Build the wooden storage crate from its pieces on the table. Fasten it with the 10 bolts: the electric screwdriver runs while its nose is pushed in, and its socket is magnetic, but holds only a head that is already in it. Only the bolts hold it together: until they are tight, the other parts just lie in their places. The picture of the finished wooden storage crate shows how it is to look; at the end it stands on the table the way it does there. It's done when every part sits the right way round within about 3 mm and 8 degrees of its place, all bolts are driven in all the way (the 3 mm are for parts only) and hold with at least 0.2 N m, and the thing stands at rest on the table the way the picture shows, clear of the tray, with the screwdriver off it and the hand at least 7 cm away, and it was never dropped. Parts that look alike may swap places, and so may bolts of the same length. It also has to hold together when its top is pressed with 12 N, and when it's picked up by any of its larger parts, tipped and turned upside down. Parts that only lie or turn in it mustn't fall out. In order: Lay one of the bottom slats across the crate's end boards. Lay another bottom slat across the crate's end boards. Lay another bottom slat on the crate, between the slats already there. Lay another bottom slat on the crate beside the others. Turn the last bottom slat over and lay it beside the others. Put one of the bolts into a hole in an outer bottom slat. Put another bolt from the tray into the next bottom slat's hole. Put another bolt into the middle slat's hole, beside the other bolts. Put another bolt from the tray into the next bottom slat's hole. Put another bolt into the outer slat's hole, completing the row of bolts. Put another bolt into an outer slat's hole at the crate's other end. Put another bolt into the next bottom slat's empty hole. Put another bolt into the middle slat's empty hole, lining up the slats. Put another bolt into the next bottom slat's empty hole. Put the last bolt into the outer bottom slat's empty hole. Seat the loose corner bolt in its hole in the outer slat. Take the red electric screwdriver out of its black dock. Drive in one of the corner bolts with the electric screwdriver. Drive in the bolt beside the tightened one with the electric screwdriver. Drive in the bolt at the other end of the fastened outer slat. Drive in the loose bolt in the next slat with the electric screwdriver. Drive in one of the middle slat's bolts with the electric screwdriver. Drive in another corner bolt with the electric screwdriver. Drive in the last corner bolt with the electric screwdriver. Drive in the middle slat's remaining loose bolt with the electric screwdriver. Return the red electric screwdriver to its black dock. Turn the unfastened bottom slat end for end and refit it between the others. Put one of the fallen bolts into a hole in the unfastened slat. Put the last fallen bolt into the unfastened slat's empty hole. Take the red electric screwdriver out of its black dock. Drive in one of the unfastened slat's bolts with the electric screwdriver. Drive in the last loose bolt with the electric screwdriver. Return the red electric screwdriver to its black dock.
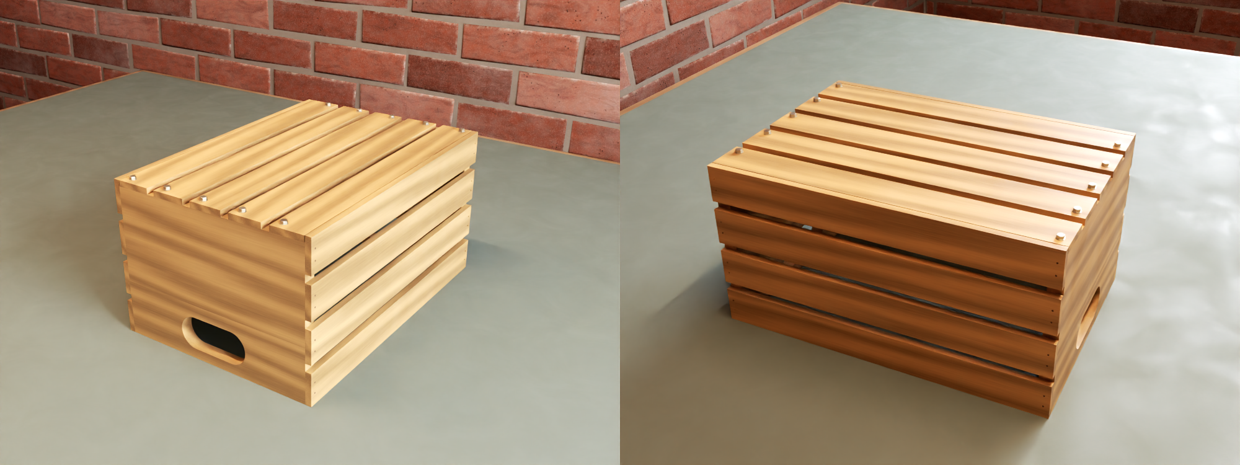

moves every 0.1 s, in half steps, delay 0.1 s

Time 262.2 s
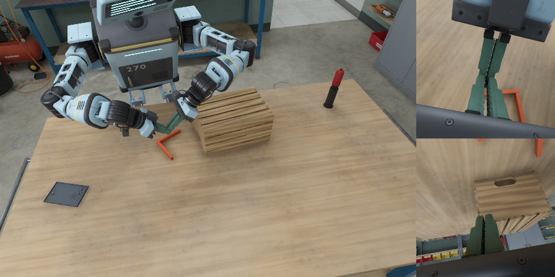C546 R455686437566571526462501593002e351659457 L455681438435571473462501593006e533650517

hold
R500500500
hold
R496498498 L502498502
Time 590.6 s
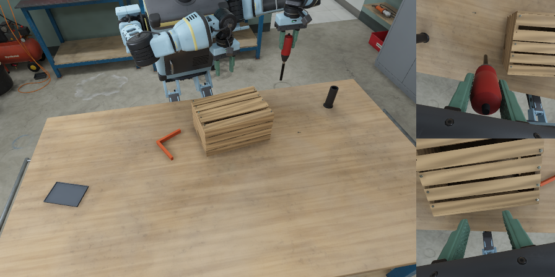C546 R513659495500600501408501460052e439618475 L575639504501600500401501487037e608613568

B501516494
B502520492
B503525491
B503528490
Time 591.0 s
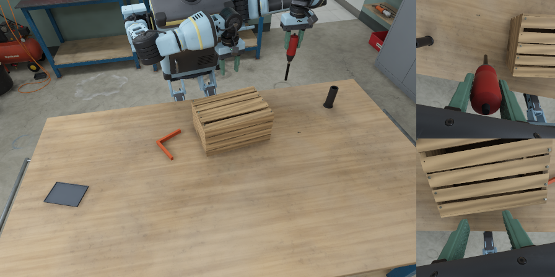C546 R519659496500600501407501462052e444618477 L581639504501600500401501489037e615613567

B503530489
B503533488
B503535487
B504536487
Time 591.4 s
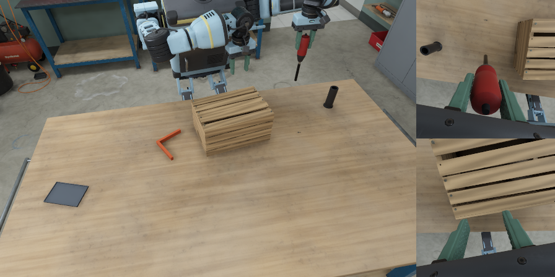C546 R530659496500600501406501465052e453618480 L592639502501600500400501492037e627613564

B504536487
B504536487
B504535487
B503534487
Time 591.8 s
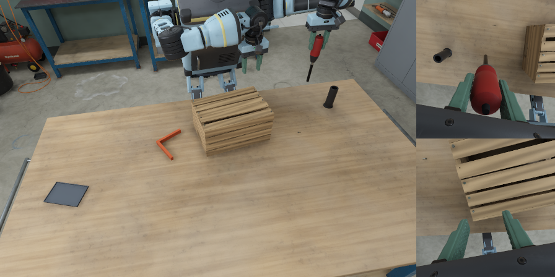C546 R542659497500600501405501469052e465618483 L605639500501600500400501497037e642613560

B503532488
B503530489
B503527490
B502523491
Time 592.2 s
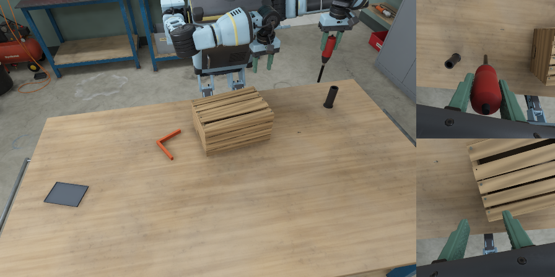C546 R553659497500600501404500473052e476618486 L616639498501600500400501500037e655613557

B502519493
B501515495
B501510496
B501506498
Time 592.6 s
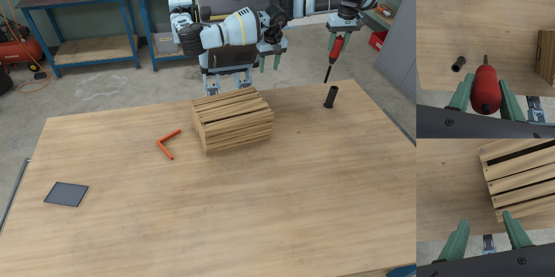C546 R559659496500600501403500475052e482618488 L622639496501600500400501502037e663613554

hold
hold
hold
hold
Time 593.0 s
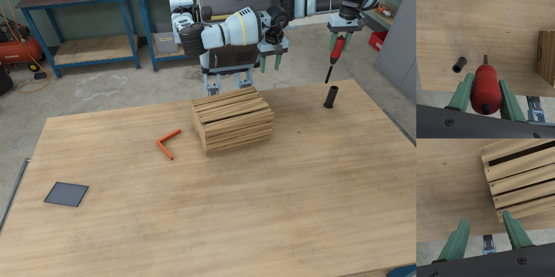C546 R559659496500600501403501475052e483618488 L622639496501600500400501502037e665613553

hold
hold
hold
hold
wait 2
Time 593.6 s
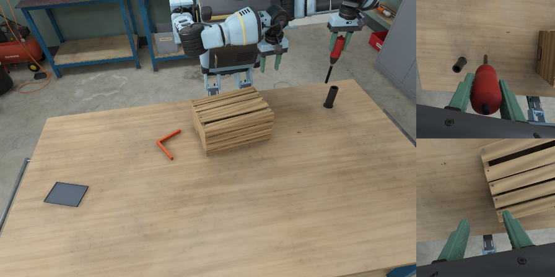C546 R559659496500600501403501475052e483618488 L622639496501600500400501502037e665613553

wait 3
R498506496500504500500
R491518489500514500500
R481532478500526500500
R474546467500536500500
R469554459500544500500
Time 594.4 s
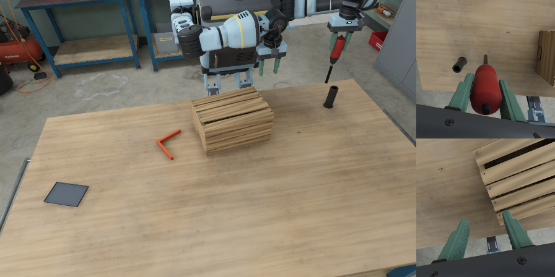C546 R557663494500600501401500485052e481620487 L622639496501600500400501502037e665613553

R469558457500548500500
R469558457500548500460
R469558457500548500460
R474552463500542500460e473522497
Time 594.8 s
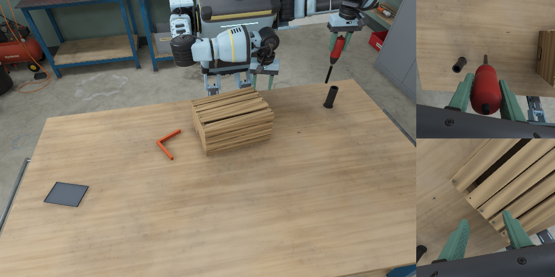C546 R550675484500600501402500521048e473627485 L622639496501600500400501502037e665613553

R479544472500532500466
R486536484498520500500
R493530493500510500500
R498518498
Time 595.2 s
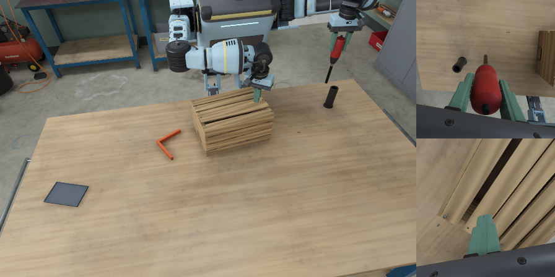C546 R545686478500600500411500545000e468632485 L622639496501600500400501502037e665613553

R500508500
hold
R500500500
hold
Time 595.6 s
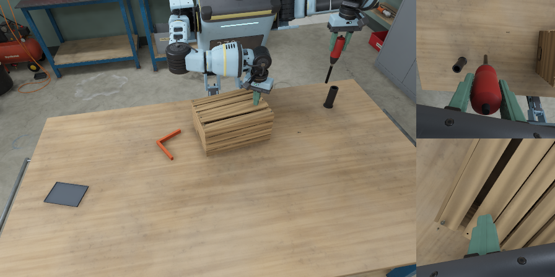C546 R545688477500600501411500546000e468633485 L622639496501600500400501502037e665613553

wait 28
R502506500
R506520501
R506526503
R504520502
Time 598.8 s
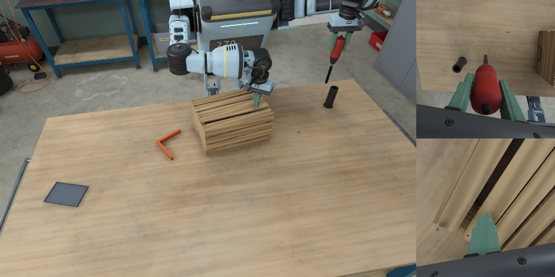C546 R546691477500600501411500546000e469635485 L622639496501600500400501502037e665613554

hold
R500506500
hold
hold
hold
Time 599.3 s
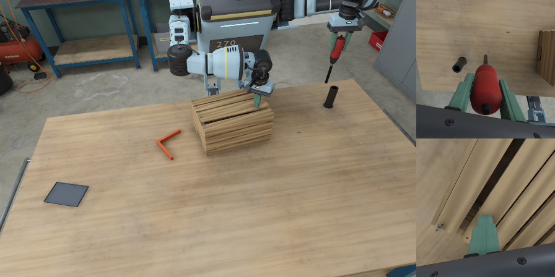C546 R546692478500600501411500546000e469636485 L622639496501600500400501502037e665613553

hold
hold
R500504500
hold
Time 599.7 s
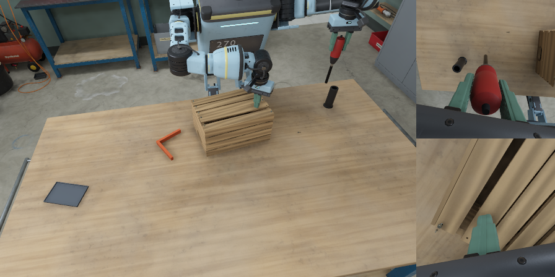C546 R546692478500600501411500546000e469636485 L622639496501600500400501502037e665613553

hold
hold
R500502500
hold
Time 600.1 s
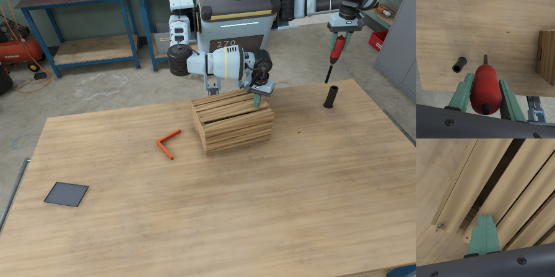C546 R546692478500600501411500546000e469636485 L622639496501600500400501502037e665613553

R500504498
R500504496
R499504494
R499504494
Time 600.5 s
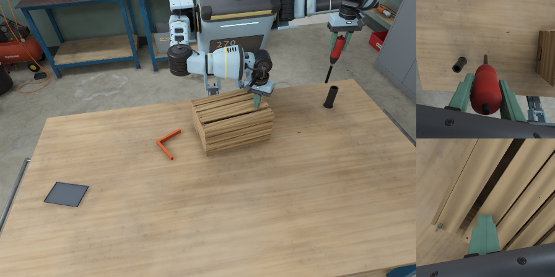C546 R546692478500600501411500546000e469636485 L622639496501600500400501502037e665613554

R500502496
R500502496
R500504496
hold
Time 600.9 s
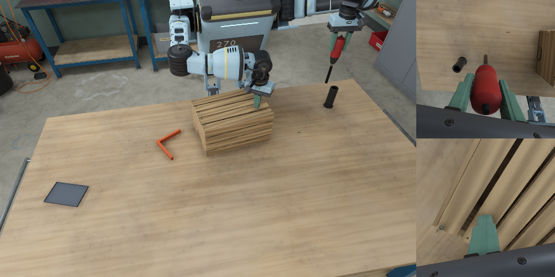C546 R546692477501600501411500546000e469636485 L622639496501600500400501502037e665613553

hold
hold
hold
hold
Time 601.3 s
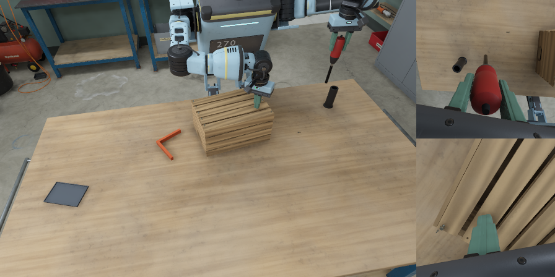C546 R546692477501600501411500546000e469636485 L622639496501600500400501502037e665613554

hold
hold
R500498498
R498492498
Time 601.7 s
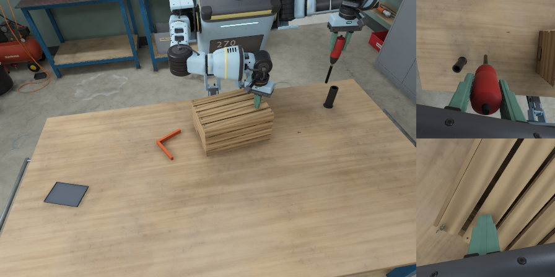C546 R546692477501600501411500546000e469636485 L622639496501600500400501502037e665613553

R500486500498500500500
R500484500
R500486500
R500488500
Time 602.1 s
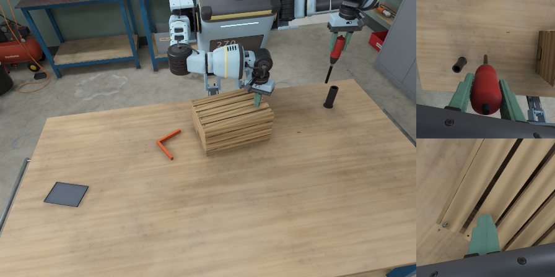C546 R546690476500600500411500546000e469634485 L622639496501600500400501502037e665613553

hold
hold
hold
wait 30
R500508502
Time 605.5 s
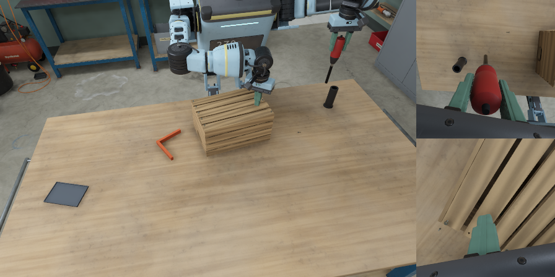C546 R546688476500600500411500546000e469634485 L622639496501600500400501502037e665613553

R502520502
R502522502
R500514500
R498506500
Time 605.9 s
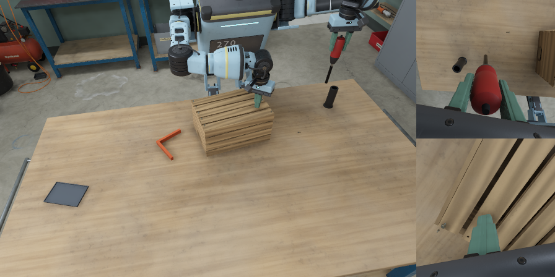C546 R547691477500600500411500546000e470636485 L622639496501600500400501502037e665613553

hold
hold
hold
hold
R500502500
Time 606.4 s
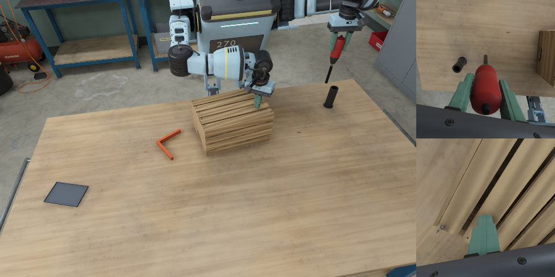C546 R547692477500600500411500546000e470636485 L622639496501600500400501502037e665613554

hold
R500504500
hold
hold
hold
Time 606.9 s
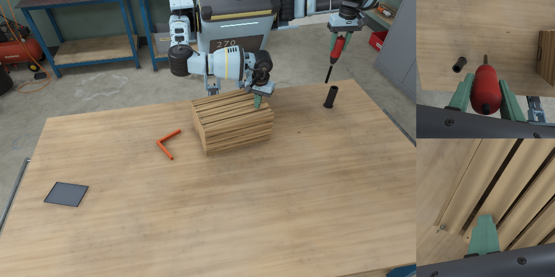C546 R547692477500600500411500546000e470636485 L622639496501600500400501502037e665613554

hold
R498504500
hold
R498504498
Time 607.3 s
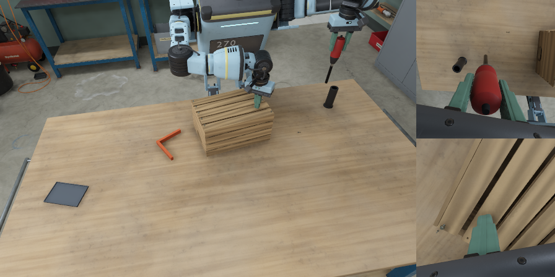C546 R547692477500600500411500546000e470636485 L622639496501600500400501502037e665613554

hold
R496504498
hold
R496504496
hold
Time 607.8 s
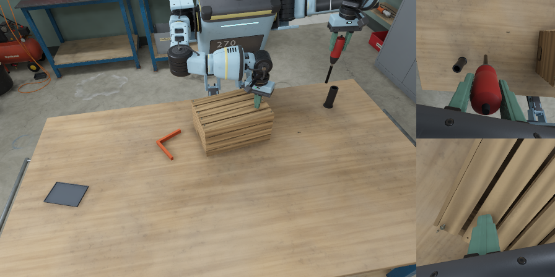C546 R547692477501600500411501546000e469636485 L622639496501600500400501502037e665613554

hold
hold
hold
hold
hold
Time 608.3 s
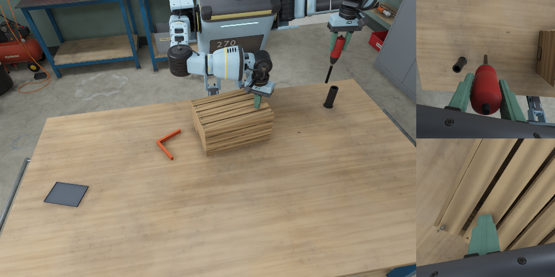C546 R546692476501600500411500546000e469636485 L622639496501600500400501502037e665613554

hold
R496502498
R496498498
R498492498
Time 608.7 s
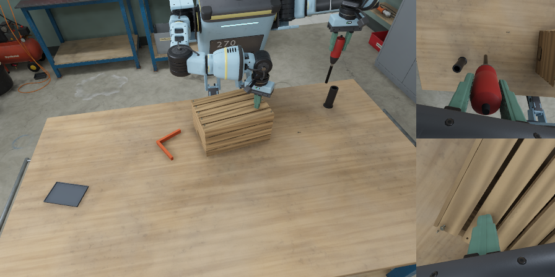C546 R546692476501600500411500546000e469636485 L622639496501600500400501502037e665613553

R500486500
R500484502
R500484502
R500488500
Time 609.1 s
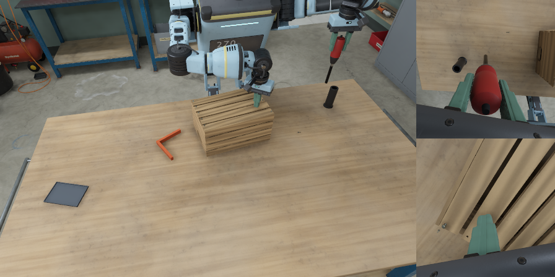C546 R546690476500600500411500546000e469635485 L622639496501600500400501502037e665613553

hold
hold
hold
hold
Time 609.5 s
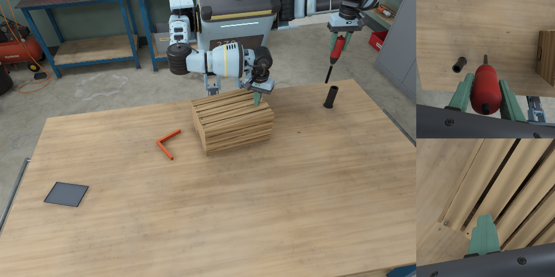C546 R546688476500600500411500546000e469634485 L622639496501600500400501502037e665613553

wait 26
R502506500
R506518501
R506522503
R502514502
R500506500
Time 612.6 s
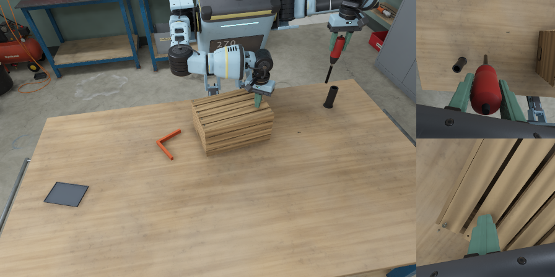C546 R547691477500600500411500546000e470636485 L622639496501600500400501502037e665613553

hold
hold
hold
hold
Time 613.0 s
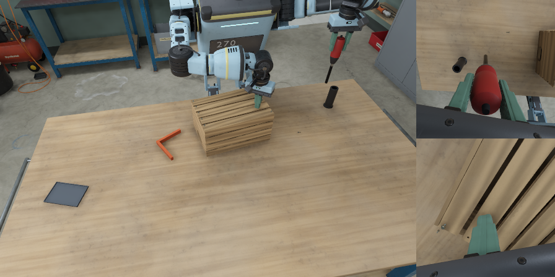C546 R547692477500600500411500546000e470636485 L622639496501600500400501502037e665613553

hold
R498502500
R498504500
hold
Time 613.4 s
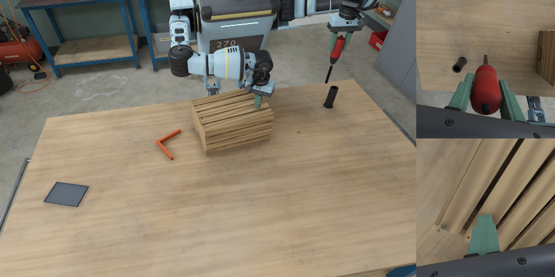C546 R547692477500600500411500546000e470636485 L622639496501600500400501502037e665613553

R498506500
hold
R498504500
hold
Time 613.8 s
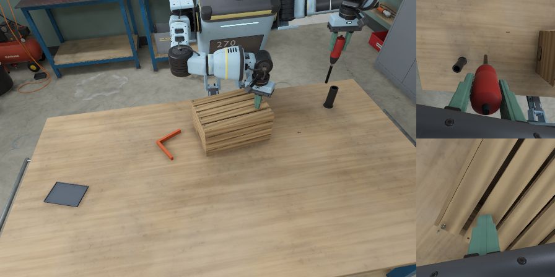C546 R547692476500600500411500546000e470637485 L622639496501600500400501502037e665613554

hold
R498504498
R496504498
hold
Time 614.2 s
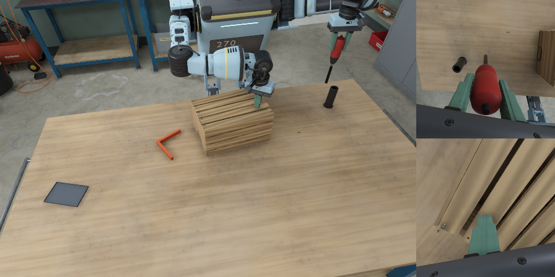C546 R547692477500600500411500546000e470637485 L622639496501600500400501502037e665613553

hold
R496504498
hold
hold
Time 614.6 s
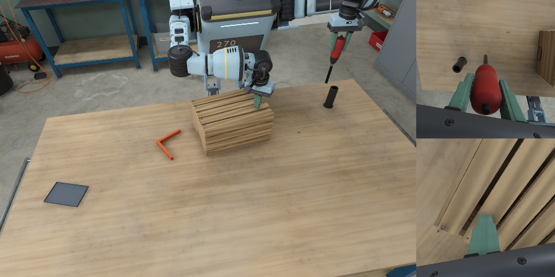C546 R546692476501600500411501546000e469637485 L622639496501600500400501502037e665613554

hold
hold
hold
hold
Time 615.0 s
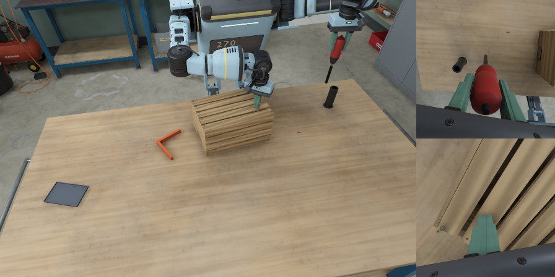C546 R546692476500600500411500546000e469637485 L622639496501600500400501502037e665613553

hold
R500502500
R500498500
R500492502
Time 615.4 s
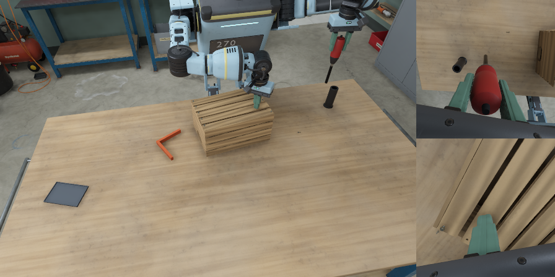C546 R546692476500600500411500546000e469637485 L622639496501600500400501502037e665613553

R500484502
R500482500
R502486500
R500490500
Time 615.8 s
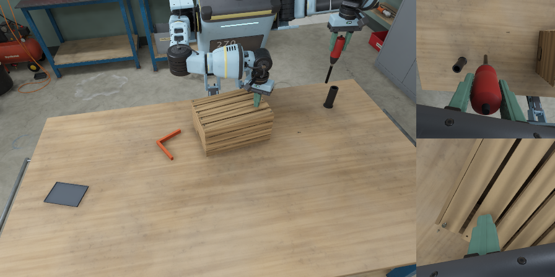C546 R546689476500600500411500546000e469635485 L622639496501600500400501502037e665613554

R500494500
hold
hold
hold
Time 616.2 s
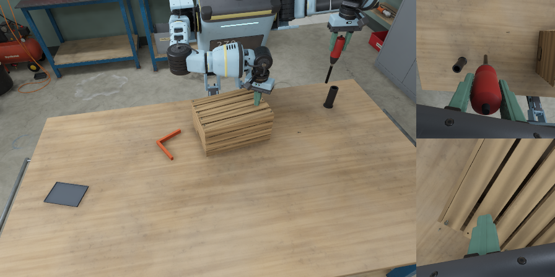C546 R546688476500600500411500546000e469635485 L622639496501600500400501502037e665613553

hold
hold
hold
hold
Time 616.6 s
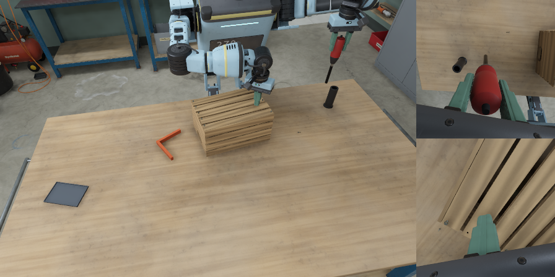C546 R546688476500600500411500546000e469635485 L622639496501600500400501502037e665613553

hold
hold
hold
hold
